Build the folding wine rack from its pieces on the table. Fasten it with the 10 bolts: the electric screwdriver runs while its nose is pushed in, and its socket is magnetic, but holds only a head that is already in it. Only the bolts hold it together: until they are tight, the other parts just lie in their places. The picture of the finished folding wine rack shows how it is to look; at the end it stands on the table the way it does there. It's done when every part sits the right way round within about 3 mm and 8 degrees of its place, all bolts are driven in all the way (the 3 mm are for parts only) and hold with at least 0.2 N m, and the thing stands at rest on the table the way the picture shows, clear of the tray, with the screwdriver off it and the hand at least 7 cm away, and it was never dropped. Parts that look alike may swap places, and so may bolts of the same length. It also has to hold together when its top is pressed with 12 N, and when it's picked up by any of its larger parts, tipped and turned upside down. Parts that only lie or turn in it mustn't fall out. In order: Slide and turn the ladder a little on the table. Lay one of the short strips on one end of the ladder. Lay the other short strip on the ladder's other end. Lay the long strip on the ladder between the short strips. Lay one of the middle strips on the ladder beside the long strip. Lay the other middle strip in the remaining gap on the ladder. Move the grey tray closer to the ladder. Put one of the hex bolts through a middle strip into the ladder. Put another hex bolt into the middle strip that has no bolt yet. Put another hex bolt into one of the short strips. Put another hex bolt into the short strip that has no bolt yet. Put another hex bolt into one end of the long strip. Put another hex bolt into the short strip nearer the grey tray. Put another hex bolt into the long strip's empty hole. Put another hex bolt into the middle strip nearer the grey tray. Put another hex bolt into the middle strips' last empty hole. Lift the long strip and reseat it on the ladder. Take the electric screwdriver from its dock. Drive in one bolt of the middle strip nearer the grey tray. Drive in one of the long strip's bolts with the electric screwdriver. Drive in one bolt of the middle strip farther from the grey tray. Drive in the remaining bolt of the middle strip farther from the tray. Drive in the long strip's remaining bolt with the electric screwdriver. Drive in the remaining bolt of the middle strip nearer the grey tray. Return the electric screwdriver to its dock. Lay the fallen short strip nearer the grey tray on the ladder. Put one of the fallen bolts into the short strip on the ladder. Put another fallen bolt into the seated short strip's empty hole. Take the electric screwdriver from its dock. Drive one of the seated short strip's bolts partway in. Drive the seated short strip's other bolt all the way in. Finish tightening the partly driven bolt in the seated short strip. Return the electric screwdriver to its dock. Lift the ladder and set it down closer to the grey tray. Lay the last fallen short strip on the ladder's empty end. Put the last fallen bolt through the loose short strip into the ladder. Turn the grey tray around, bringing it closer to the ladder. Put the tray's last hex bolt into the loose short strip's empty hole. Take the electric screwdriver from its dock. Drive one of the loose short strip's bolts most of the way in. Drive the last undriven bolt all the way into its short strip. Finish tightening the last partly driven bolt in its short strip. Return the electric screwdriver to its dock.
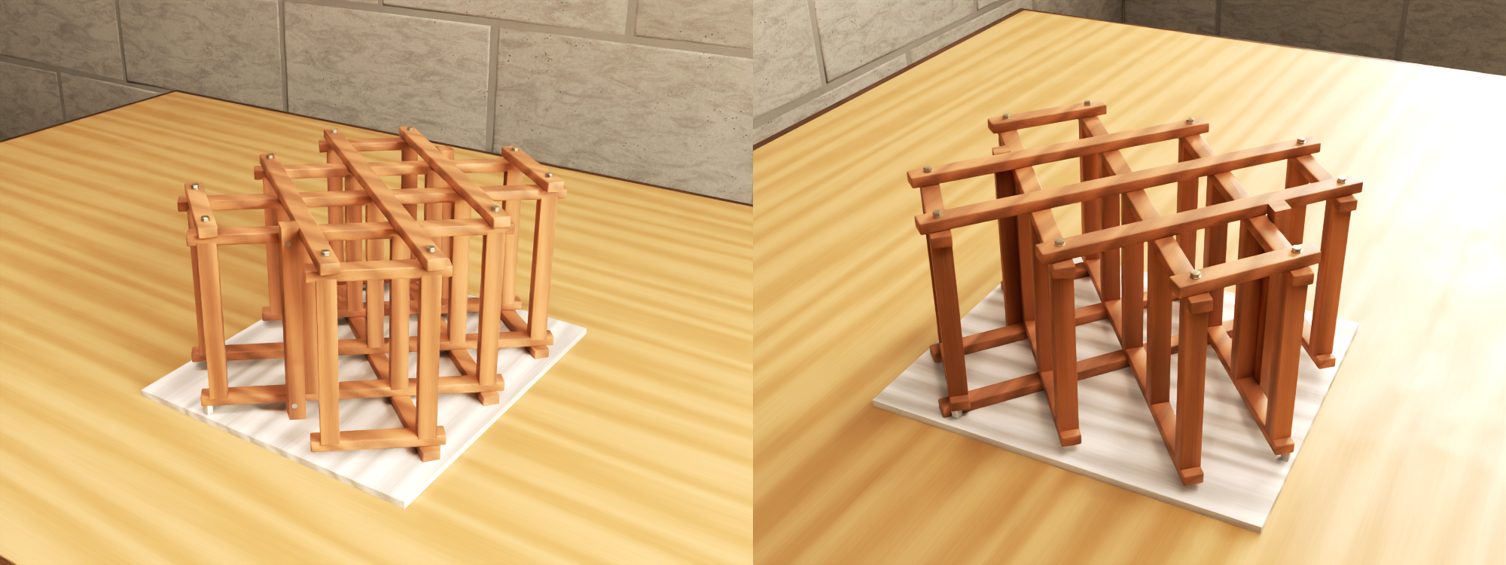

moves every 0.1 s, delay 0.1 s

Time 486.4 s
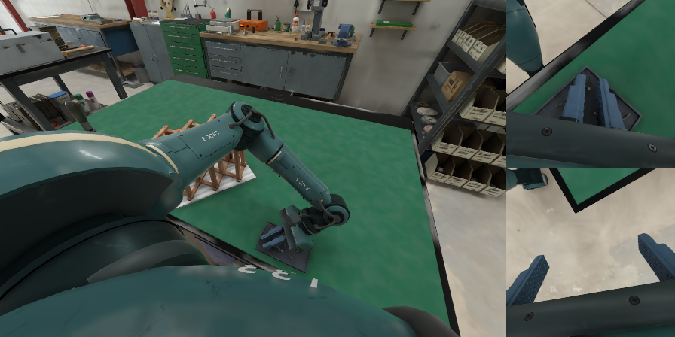C545 R613572248501600501565498576110e617523175 L507633306425566491487499599014e491555338 E541545

L500503500
hold
L500502499
L500503499
L500500500
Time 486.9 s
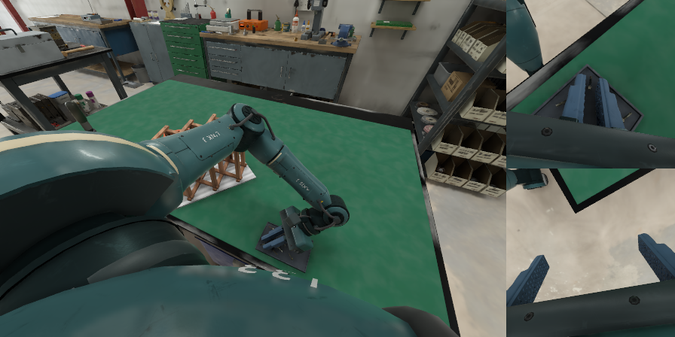C545 R613572248501600501565498576110e617523175 L507634306425566491488499599014e491556338 E541545

hold
hold
hold
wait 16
L500500500500500500486
hold
